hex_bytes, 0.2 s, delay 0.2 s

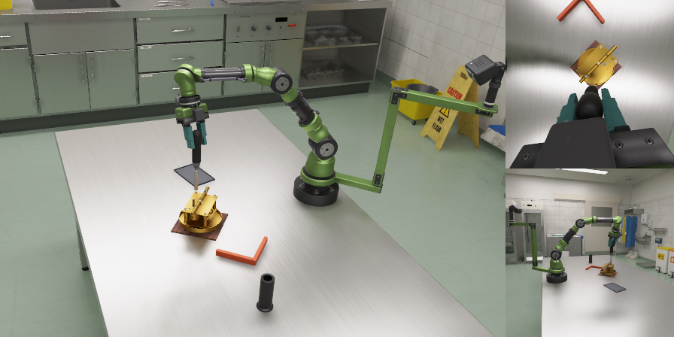R -129 797 1545, 19 96 -20, -75 1 -66, 38. Camera 1079, 3 50 87, 100 -7 0

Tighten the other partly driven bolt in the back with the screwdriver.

801800800800800800FFF
